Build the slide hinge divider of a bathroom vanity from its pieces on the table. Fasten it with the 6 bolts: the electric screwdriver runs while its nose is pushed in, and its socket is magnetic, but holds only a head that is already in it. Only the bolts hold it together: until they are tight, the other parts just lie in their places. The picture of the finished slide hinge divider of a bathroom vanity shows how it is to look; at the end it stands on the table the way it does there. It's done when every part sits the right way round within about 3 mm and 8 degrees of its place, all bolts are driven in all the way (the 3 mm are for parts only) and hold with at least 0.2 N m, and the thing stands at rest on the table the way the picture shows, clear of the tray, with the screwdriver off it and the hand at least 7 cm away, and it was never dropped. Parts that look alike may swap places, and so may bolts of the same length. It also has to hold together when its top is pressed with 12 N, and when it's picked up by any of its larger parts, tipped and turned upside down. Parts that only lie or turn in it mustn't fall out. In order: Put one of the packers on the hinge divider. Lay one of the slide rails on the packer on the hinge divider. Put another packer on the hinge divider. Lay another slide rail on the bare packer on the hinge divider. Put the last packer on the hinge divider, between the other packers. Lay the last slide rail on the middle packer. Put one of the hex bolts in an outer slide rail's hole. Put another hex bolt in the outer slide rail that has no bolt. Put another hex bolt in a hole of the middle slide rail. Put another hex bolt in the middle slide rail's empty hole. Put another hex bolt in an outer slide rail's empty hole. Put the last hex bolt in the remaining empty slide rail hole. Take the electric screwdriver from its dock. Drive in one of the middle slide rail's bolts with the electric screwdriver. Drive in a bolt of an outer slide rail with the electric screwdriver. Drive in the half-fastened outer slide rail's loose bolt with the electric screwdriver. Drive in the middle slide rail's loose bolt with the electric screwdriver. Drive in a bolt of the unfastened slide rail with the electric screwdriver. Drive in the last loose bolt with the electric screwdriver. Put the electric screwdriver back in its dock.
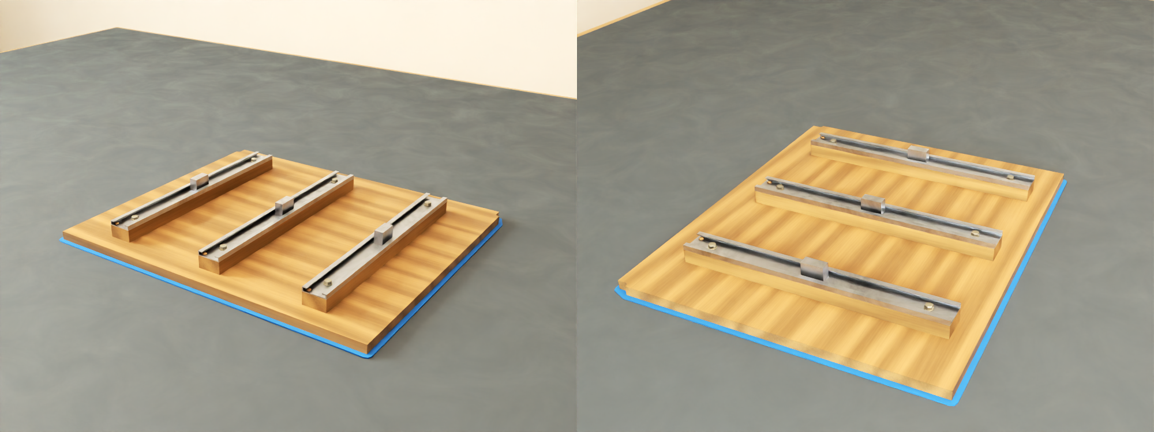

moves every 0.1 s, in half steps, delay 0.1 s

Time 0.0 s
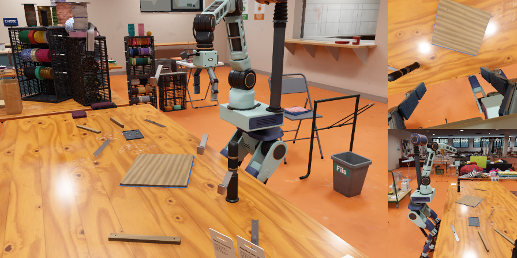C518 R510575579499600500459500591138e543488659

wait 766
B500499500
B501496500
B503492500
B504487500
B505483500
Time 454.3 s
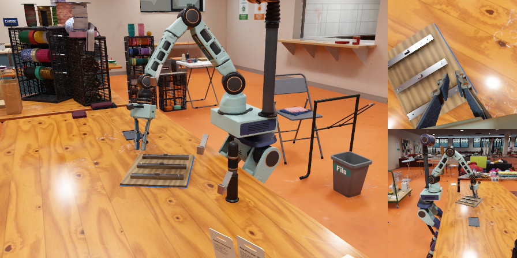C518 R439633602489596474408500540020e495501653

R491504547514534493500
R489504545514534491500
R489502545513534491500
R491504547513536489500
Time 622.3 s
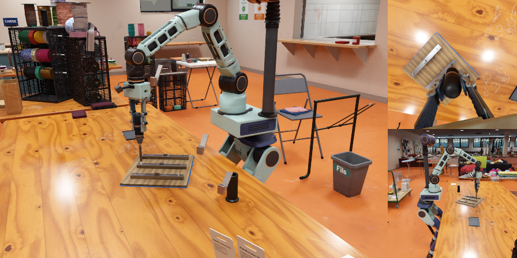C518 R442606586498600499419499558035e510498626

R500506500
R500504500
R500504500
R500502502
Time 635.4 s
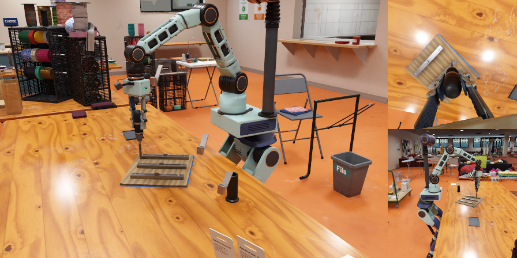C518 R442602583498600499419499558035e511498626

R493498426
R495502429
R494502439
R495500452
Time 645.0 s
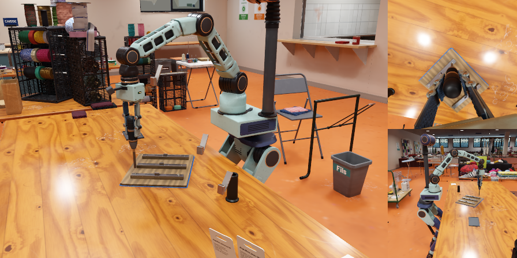C518 R439602561498600499419499558035e505507614

R500514502
R500516502
R500516502
R500510500
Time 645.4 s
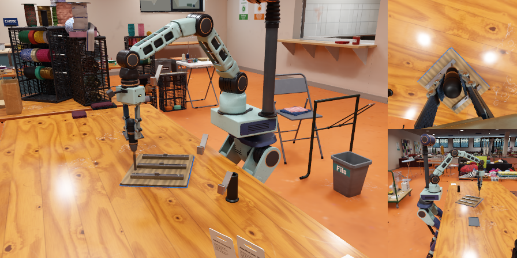C518 R439606561498600499419499558035e505507614

R500508500
R502506500
R502504500
R502502500
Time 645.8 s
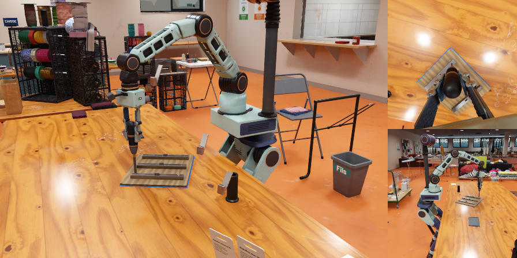C518 R439608561498600499419499558035e504508614

R500504500
R500506500
R500506498
hold
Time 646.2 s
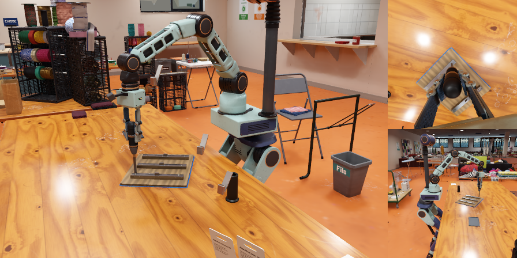C518 R439608562498600499419499558035e504508613

hold
R500504498500500500500
hold
hold
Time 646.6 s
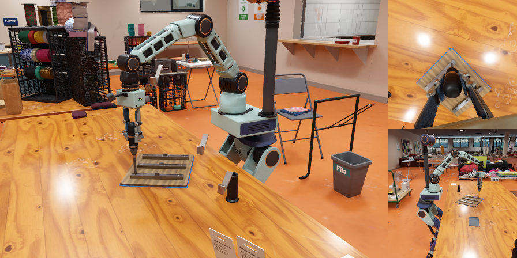C518 R439609561498600499419499558035e504508613

hold
R500504500
hold
R498504500
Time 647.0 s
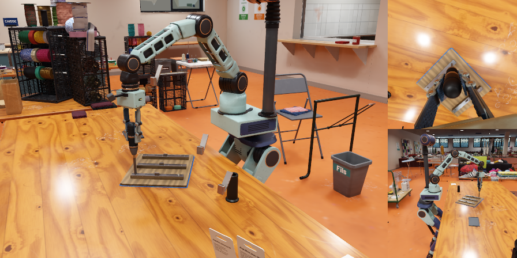C518 R439609561498600499419499558035e504508613

hold
R500506500
hold
hold
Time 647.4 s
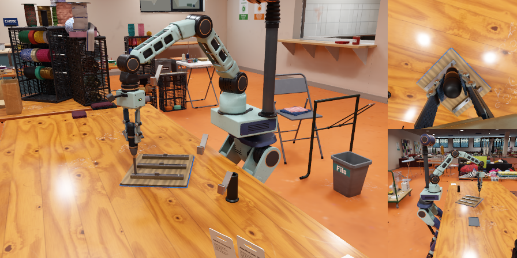C518 R439609561498600499419499558035e504509613

hold
R500506500
hold
hold
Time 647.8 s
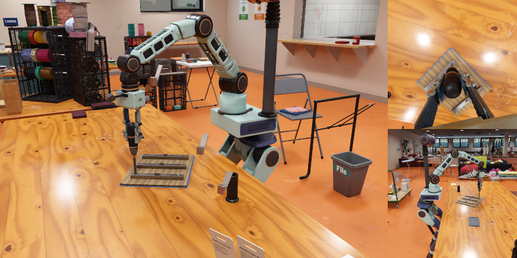C518 R439609561498600499419499558035e504508613

R500506502
hold
hold
R500506500
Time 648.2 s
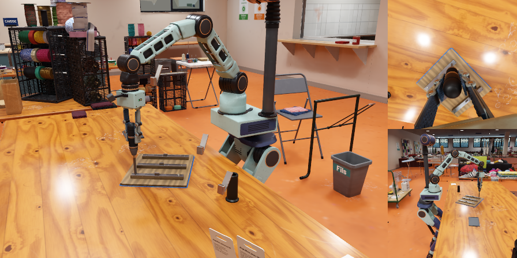C518 R439609561498600499419499558035e504508613

hold
hold
hold
R500508500
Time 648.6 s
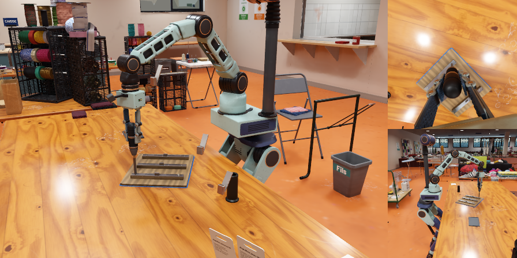C518 R439609561498600499419499558035e504508613

R500510500
hold
R500510502
hold
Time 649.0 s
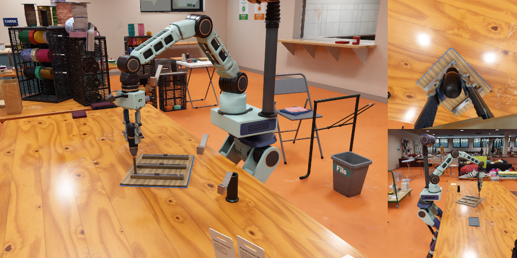C518 R439609561498600499419499558035e504509613

R500510500
R500510500
hold
R500510500
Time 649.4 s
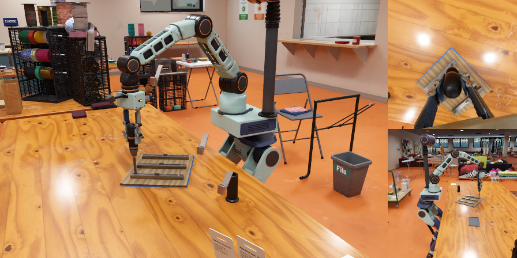C518 R439610561498600499419499558035e504509613

hold
R500512500
hold
hold
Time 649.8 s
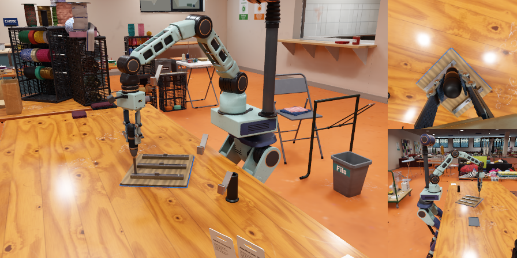C518 R439610561498600499419499558035e504509613

hold
hold
hold
hold
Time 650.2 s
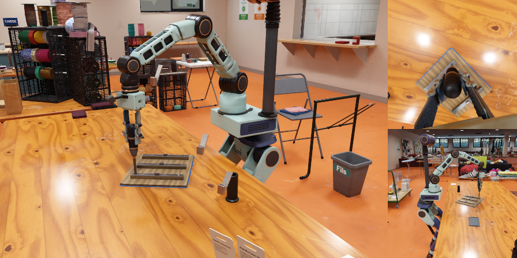C518 R439610561498600499419499558035e504509613

R500512502
hold
hold
hold
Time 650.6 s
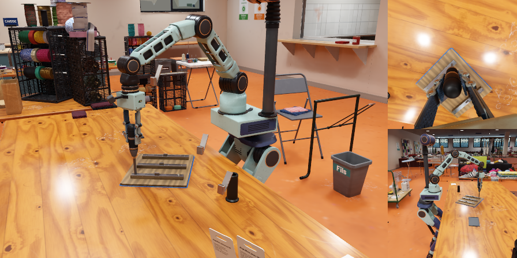C518 R439610561498600499419499558035e504509613

hold
hold
hold
R500512500
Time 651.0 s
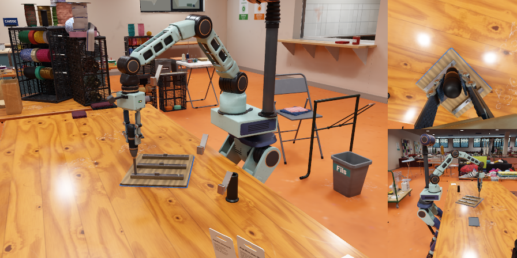C518 R439610561498600499419499558035e504509613

hold
hold
hold
hold
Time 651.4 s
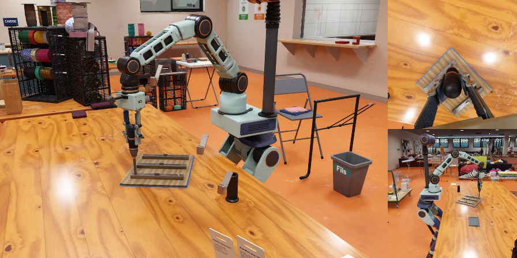C518 R439611561498600499419499558035e503509613

hold
hold
hold
hold
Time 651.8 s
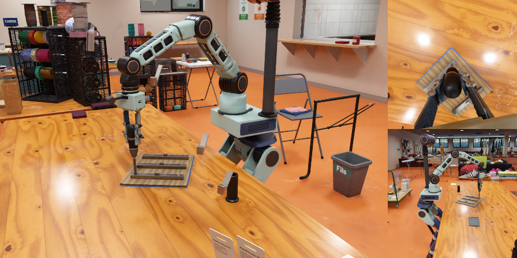C518 R439611561498600499419499558035e503509612

R500512500
hold
hold
hold
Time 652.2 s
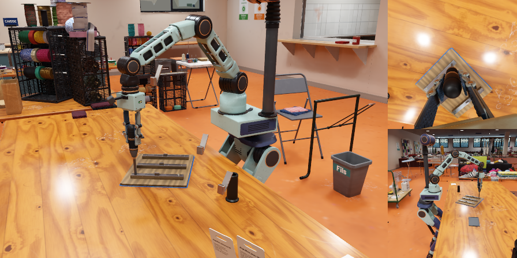C518 R439611561498600499419499558035e503509612

hold
hold
hold
hold
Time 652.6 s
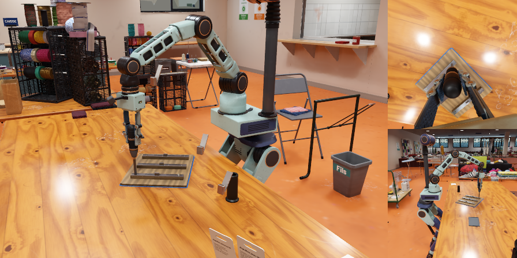C518 R439611561498600499419499558035e503509612

R500510502
R500512502
hold
hold
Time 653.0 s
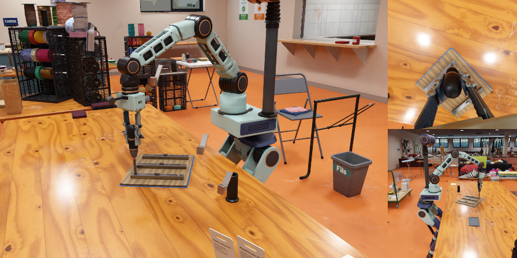C518 R439611561498600499419499558035e503509613

hold
hold
hold
Re471502528
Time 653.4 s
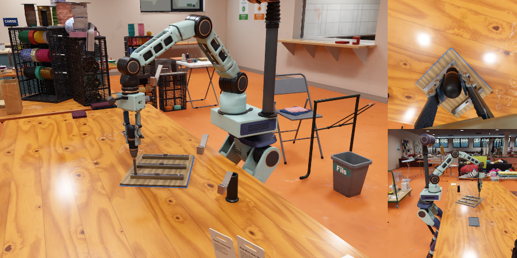C518 R439611561498600499418499558035e503509612

hold
hold
hold
R500510500
